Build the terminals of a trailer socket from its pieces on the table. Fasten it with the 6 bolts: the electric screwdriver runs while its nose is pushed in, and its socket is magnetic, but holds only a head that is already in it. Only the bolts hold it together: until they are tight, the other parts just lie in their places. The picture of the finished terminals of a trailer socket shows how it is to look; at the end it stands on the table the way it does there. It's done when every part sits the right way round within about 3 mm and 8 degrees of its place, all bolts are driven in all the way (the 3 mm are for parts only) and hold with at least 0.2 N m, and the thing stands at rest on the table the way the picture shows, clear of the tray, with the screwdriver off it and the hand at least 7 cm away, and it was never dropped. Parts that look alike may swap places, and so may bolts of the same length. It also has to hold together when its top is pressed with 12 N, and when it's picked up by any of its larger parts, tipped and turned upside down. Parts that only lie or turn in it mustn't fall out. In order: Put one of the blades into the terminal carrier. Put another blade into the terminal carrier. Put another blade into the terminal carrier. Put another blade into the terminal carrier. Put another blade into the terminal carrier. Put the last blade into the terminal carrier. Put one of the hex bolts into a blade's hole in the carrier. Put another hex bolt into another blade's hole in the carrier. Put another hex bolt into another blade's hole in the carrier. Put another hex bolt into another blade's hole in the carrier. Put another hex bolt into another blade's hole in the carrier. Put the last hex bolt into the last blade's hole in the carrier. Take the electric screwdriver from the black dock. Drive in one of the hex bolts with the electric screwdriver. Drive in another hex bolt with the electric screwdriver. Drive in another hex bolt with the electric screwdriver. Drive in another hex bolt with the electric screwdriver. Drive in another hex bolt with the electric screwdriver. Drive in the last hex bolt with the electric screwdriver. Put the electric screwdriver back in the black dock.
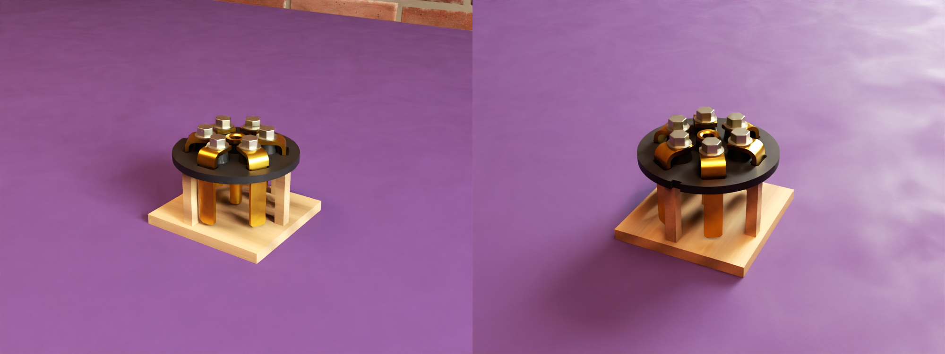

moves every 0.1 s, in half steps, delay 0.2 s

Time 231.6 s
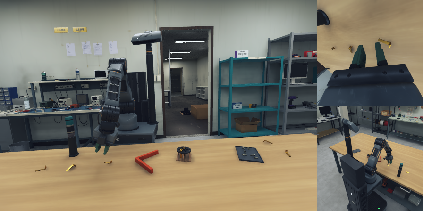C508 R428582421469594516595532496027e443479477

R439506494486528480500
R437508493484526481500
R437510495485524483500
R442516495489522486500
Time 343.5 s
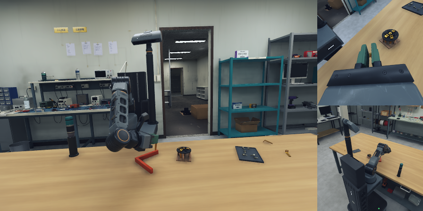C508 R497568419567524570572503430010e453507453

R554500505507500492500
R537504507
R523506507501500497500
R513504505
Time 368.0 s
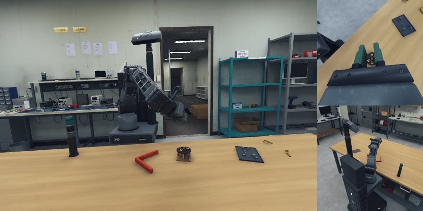C508 R527545427558557559577487437020e465491469

R495450509478500506500
R497456508484500503500
R498466505489500501500
R498476505
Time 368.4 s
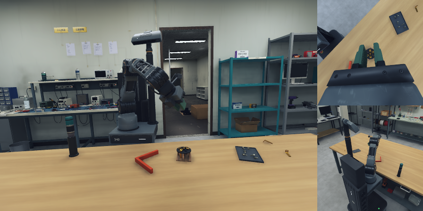C508 R526534429554570547578480440020e463481479

R499486503
R501492502
R500496500
hold
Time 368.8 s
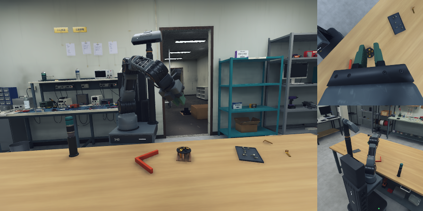C508 R526529430554571545578478441020e462479482

hold
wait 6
B499500498
R494500496 B498500492
R487498491498502501500 B496500484
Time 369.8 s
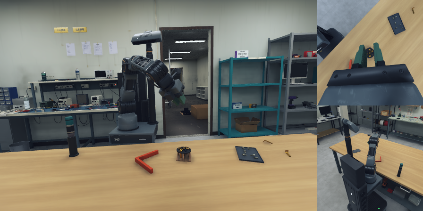C508 R526529430554571545578478441020e462479482

R477498484500506500500 B494500475
R472500483500508500500 B491500467
R469500482500508500500 B489500459
R471500485500506500500 B487501453
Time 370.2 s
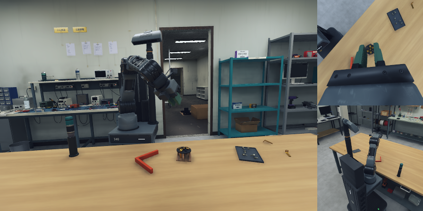C508 R519528427557571541574478436020e458479483

R471500485500506500500 B486501446
R472500487500506500500 B484501440
R475498490500506500500 B482501435
R477498493500506500500 B481501430
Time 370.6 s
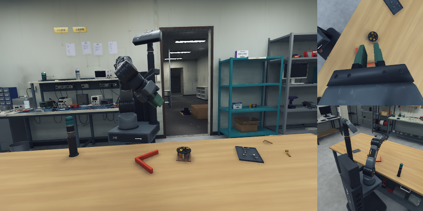C508 R497529419564571530561478424020e449478486

R478500495500504500500 B480501425
R478502495500504500500 B479502421
R481500498500504500500 B478502419
R485498501500504500500 B478502418
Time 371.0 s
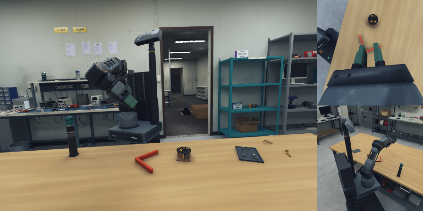C508 R468529418569571514540478411020e438478494

R491500500 B477502417
R494500501 B477502415
R496500502 B477502416
B477502417
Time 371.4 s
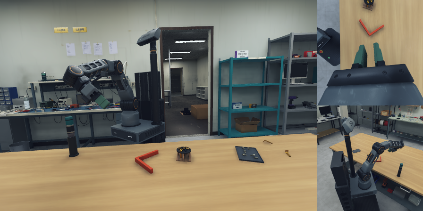C508 R436529425570571494515478404020e428478507

R502500499 B478502420
R507500497 B479502423
R511500495501498502500 B480502426
R513498494 B481502429
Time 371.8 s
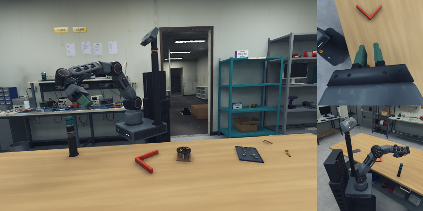C508 R410529440567571477490478403020e423478521

R514498493500498500500 B482502435
R515500490500496500500 B483502441
R520500486500494500500 B485501447
R521500483500494500500 B487501454
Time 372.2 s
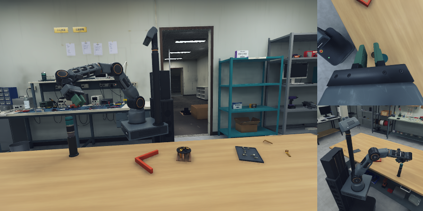C508 R394528456560571464471478407020e422478533

R521502483500494500500 B489501459
R522500485500494500500 B491501465
R521500483500494500500 B493501473
R524500480500494500500 B495501481
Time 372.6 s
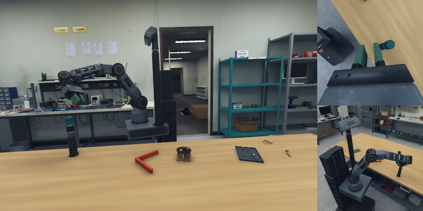C508 R388528466556572459462478410020e424478540

R525500479500494500500 B497501489
R525500479500494500500 B498501496
R524500480500494500500 B494501499
R517500485500496500500 B486501500
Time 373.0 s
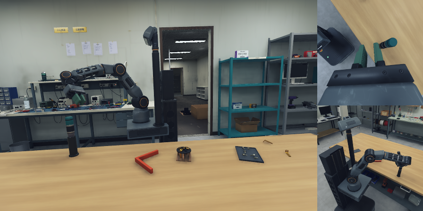C508 R389528467556572458460478411020e425479542

R512500492 B476501501
R509500496500498500500 B468501504
R509498496 B461500506
R507498497500498500500 B453500506
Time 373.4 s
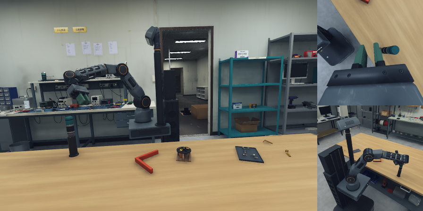C508 R397529466556572459462478410020e432479542

B446500504
R501500502 B441500503
R497500504 B437500503
B433499503
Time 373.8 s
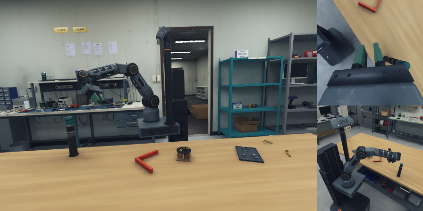C508 R418528469557572460463478410020e451479545

B431499503
R498500501 B429499501
R497500504 B430499500
R495500504 B431499500
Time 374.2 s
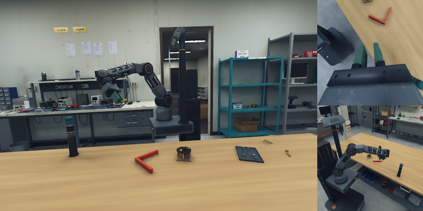C508 R445528474557572460463478410020e479479550

R497500504498502501500 B433499499
R496502502 B436499498
R497500504 B440500497
B446500497
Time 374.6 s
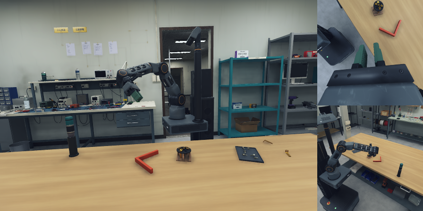C508 R474529480557572459463478410020e509479556

B452500498
R501500497 B459499500
B467499500
B475500498
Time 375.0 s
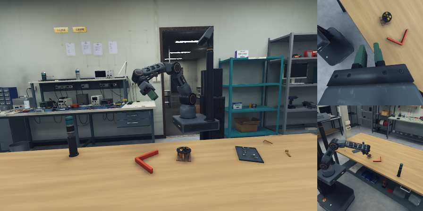C508 R497529486556571458462478410020e532479561

R496500502 B483500497
hold
R500500496 B500500503
R505502493502498499500 B503500509
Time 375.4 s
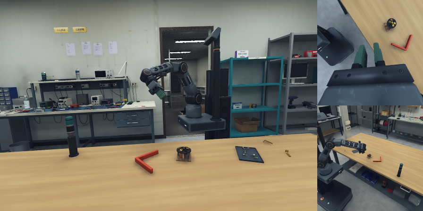C508 R508528487556572458462477410020e543479563

R516500488502496499500 B505500518
R525500483500494500500 B508500527
R528500480500492500500 B511500535
R529500482500492500500 B513500542
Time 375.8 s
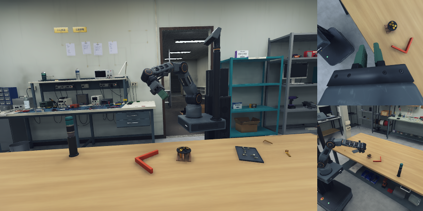C508 R512528484558572461465478409020e544479560

R527500483500492500500 B514500549
R526500485499494498500 B516500556
R527500487500494500500 B518501562
R526500490500494500500 B520501568
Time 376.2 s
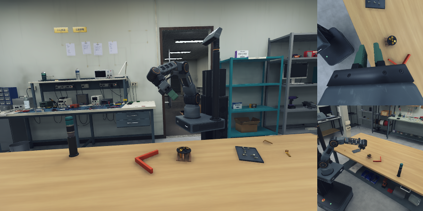C508 R527529470564572472482478404020e545479552

R525498492500494500500 B522501572
R520498495 B523501576
R518500496500496500500 B523501580
R517500498 B524502583
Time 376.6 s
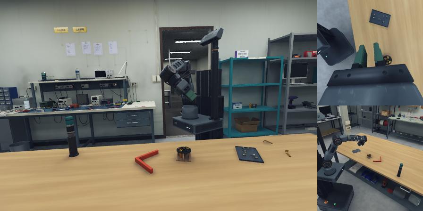C508 R550528457569571488506478403020e548479540

R515500499500496500500 B525502585
R512500501 B525502586
R507500501 B525502585
B525502584
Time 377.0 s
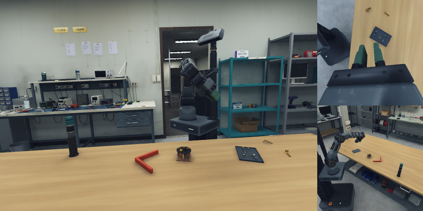C508 R578529448570571507531478408020e553479528

R497500499 B525502582
R495500498 B524502580
R492500497 B522502576
R489500496499502498500 B521502571
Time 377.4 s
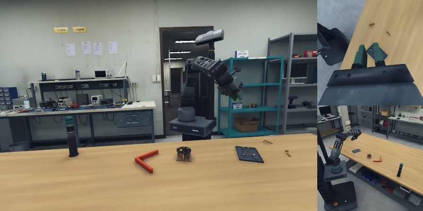C508 R605529446566571524554478418020e561479517

R486500494499504498500 B520502566
R482500491500506500500 B518501560
R480498490500506500500 B516501553
R478498486500506500500 B515501548
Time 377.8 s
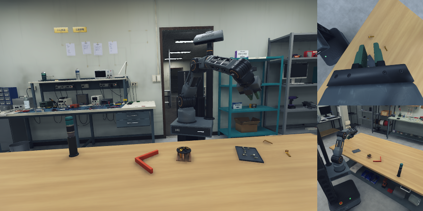C508 R626529449560571537569478431020e569479509

R479500484500506500500 B513501542
R477500484500506500500 B510501534
R474498483500506500500 B507501526
R473500482500506500500 B505501517
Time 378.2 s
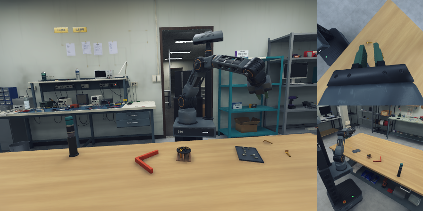C508 R637529451556571543576478438020e574479505

R473502480500508500500 B503501509
R471500481500508500500
R474498483500506500500
R483500488500504500500
